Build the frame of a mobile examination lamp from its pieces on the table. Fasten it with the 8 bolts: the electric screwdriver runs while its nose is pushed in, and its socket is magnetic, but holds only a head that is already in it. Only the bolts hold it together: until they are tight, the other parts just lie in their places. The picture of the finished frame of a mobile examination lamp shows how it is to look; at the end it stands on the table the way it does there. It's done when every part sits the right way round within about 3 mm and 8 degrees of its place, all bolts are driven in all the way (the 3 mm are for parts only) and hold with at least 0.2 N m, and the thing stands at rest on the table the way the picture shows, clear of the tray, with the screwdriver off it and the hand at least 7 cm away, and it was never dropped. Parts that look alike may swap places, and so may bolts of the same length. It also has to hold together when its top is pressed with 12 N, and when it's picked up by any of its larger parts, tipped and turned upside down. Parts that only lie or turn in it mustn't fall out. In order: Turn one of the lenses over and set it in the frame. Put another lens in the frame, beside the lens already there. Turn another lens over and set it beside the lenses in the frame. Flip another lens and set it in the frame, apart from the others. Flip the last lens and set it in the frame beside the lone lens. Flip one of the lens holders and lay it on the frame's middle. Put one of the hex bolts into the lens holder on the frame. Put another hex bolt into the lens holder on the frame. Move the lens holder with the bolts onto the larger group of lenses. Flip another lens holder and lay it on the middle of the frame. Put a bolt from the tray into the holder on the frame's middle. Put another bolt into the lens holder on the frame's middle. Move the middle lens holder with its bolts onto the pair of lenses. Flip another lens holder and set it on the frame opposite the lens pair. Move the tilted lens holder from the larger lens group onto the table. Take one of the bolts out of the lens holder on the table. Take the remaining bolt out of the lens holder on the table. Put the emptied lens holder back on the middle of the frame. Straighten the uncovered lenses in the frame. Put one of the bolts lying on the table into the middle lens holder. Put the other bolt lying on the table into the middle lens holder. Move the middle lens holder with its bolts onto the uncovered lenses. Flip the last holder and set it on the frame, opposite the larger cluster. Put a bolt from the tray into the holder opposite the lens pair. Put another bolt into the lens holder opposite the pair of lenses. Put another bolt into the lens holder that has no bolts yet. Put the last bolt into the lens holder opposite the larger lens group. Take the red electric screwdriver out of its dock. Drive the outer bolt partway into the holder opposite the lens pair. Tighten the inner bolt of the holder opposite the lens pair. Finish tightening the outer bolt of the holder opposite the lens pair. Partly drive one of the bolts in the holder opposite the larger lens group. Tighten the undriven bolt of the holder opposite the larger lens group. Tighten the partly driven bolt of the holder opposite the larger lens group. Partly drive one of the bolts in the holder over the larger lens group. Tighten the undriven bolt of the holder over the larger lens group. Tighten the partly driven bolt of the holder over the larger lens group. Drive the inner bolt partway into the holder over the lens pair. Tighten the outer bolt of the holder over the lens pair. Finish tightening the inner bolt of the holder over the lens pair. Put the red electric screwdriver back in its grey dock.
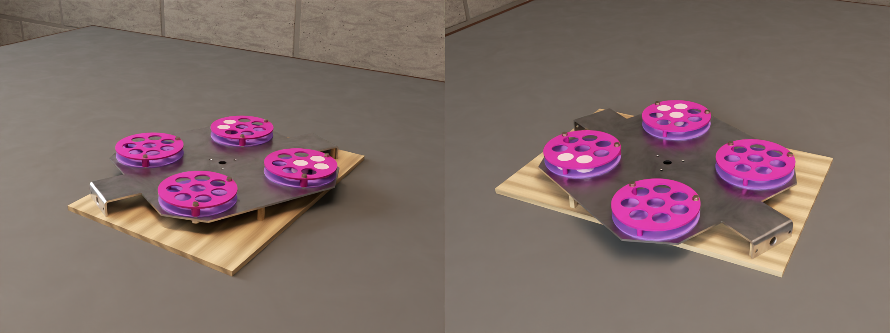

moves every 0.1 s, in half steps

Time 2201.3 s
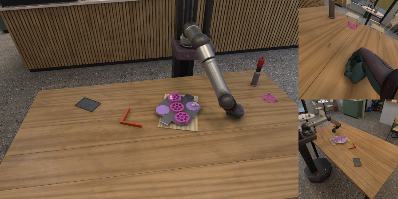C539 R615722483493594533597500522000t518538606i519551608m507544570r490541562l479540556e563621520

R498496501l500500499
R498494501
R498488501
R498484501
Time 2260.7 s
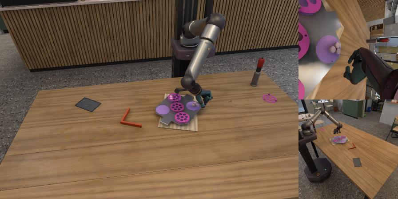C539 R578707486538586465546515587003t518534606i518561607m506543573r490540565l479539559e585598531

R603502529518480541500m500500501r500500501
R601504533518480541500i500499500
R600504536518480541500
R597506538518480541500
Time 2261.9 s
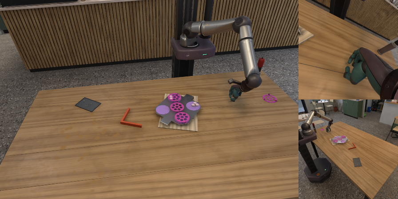C539 R620711506478598496506505600003t518534607i518560608m506543574r490540566l479539559e628611553

R548504539510488525500
R534504530508492519500
R520502518
hold
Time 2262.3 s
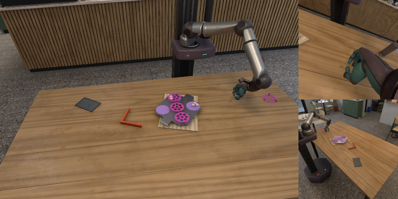C539 R627712512467594500500500600003t518534607i518560608m506543574r490540566l479539559e633617556

R504500505501498502500
hold
hold
hold
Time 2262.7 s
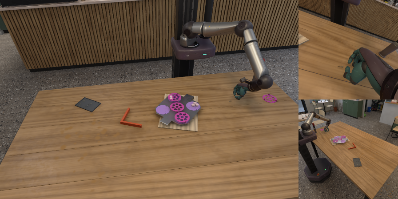C539 R627712512466594500500500600003t518534607i518560608m506543574r490540566l479539559e633618556

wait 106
R491504501500498500500
R486510501500494500500
R477524502500490500500
R470534502500486500500
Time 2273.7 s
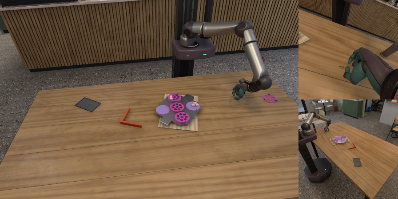C539 R626713512466594500497499600003t518534607i518560608m506543574r490540566l479539559e633618556

R471540504500486500500
R475540503500488500500
R484534502
R491528501
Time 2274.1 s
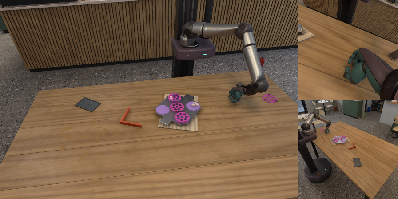C539 R622720512466594498491499600003t518534607i518560608m506543574r490540566l479539559e634622556

R496518501
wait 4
Rt500499500
hold
hold
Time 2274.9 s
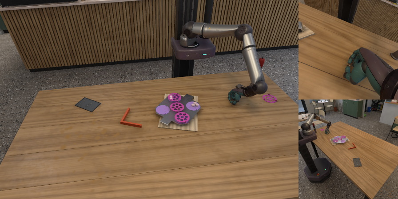C539 R622722512466594497490499600003t518534606i518560608m506543574r490540566l479539559e634623556

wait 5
Rt499504501i500495501
hold
Rt500504500i501495500
Ri501494499
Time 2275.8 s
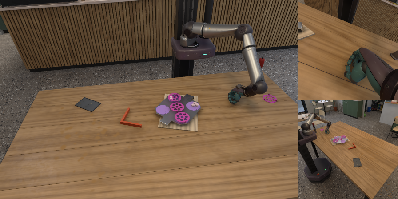C539 R622722512466594497490499600000t517537606i519555608m506543574r490540566l479539559e634623556

Rt500502500
hold
Rt500503500
Rt500500499i500498499r500500499
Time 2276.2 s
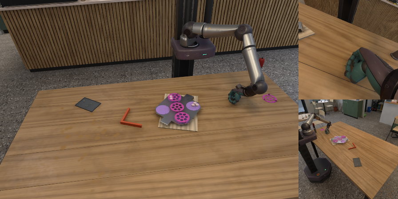C539 R622722512466594497490499600000t518539606i519552608m506543574r490540566l479539559e634623556

Rm500500498r500501498l500500498
Rt500501499m500500497r500500497
R498500501m500500497r500500497l500500498
Rm500500498l500500498
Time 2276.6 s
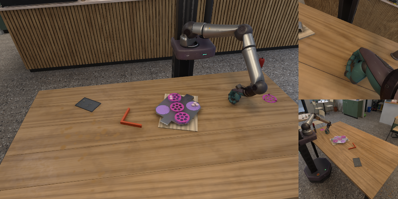C539 R622722512466594497490499600000t518538606i519551607m507543571r490540563l479539557e634623556

Rm500500498r500501499
Rr500501499
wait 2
R498498501
R498496501
R498492501
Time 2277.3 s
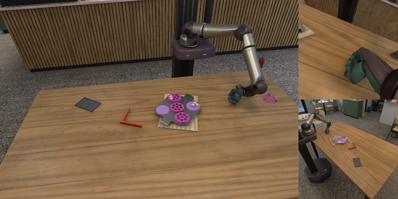C539 R622722512466594497490499600000t518538606i519551608m507543569r490541562l478539556e634623556

R498486501
R497484502
R497486502
hold
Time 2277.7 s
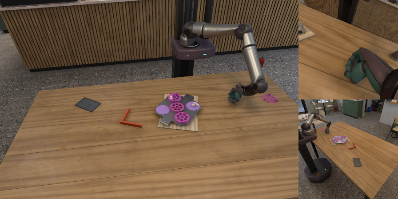C539 R622720512466594497490499600000t518538606i519551608m507543569r490541562l478539556e634622556

R498494501
hold
hold
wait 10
Ri500498499
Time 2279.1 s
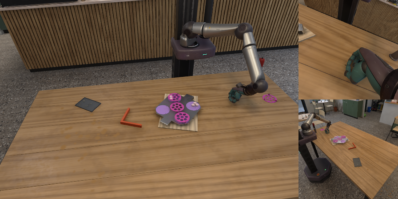C539 R622720512466594497490499600000t518538606i519551608m507543569r490541562l478539556e634622556

Rt500501500
hold
hold
hold
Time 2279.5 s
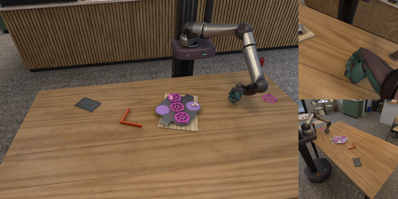C539 R622720512466594497490499600000t518538606i519551608m507543569r490541562l478539556e634622556

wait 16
R498498501
R498494501
R497488500m500500501r500500501
R494482499496502498500i500499499l501500501
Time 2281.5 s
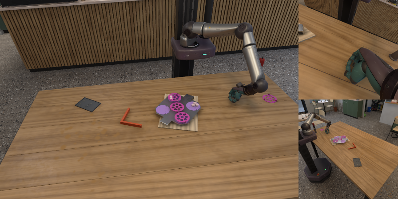C539 R622719512466594497490499600000t518538606i519551608m507543569r490541562l478539556e634621556

R490478497492508496500t499500500
R485476496488516494500m500500501
R478474494486522491500r500499501l500500501
R473478490481530487500m500500501
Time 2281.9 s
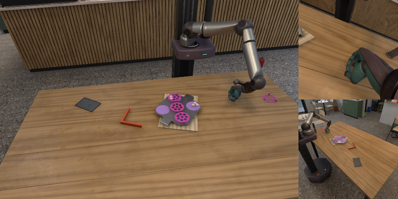C539 R620716511469595494498506600000t517538606i519551608m507543571r490540563l479539557e633616557

R467484489478534484500
R465490489475538483500t501500500m499500501
R463490490474540482500
R465490489473540483500
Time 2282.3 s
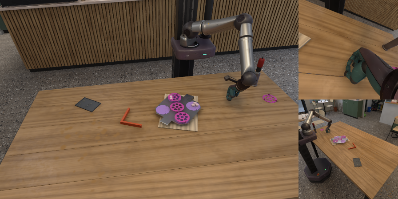C539 R615714509476596487520518596000t518538606i519551607m506543571r490540564l479539557e630608557

R465492489474542484500i500499500
R466492490475542486500
R466492490478544486500
R467492492479546488500t500501500
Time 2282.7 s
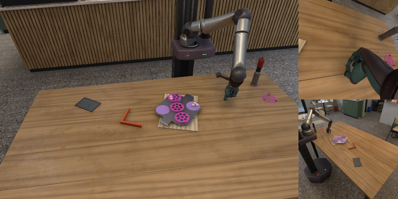C539 R610713507479596479543528586000t518538606i519551608m506543571r490540564l479539557e627601557

R467492492479546488500
R467492492479546488500
R467492492479546488500
R467494492480546490500
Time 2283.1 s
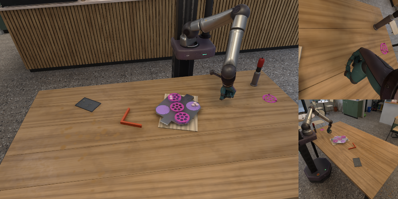C539 R605712505479594474564533569000t518538606i519551608m506543571r490540564l479539557e624596557

R468494493480548490500
R468494493481548491500
R468492493483548490500
R468492493484548492500
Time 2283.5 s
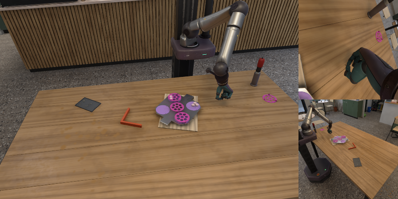C539 R600711503476593471581535546000t518538606i519551608m506543571r490540564l479539557e620591557

R468492493485550493500
R469492495485550493500
R469494495485550493500
R471494494487550492500
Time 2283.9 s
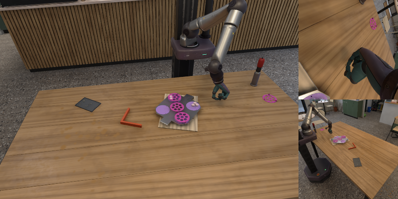C539 R596710502472591470591535523000t518538606i519551608m506543571r490540564l479539557e618588557

R471494494487550492500
R471494494487550492500
R469492495488550494500e491490509
R469492495488550494500
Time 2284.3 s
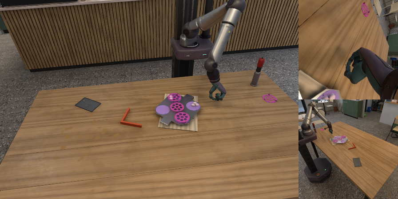C539 R591710501468591473595531492000t518538606i519551608m506543571r490540564l479539557e615585557

R469492495489550495500
R469494495489550495500
R469494495489552495500
R469494495491552494500
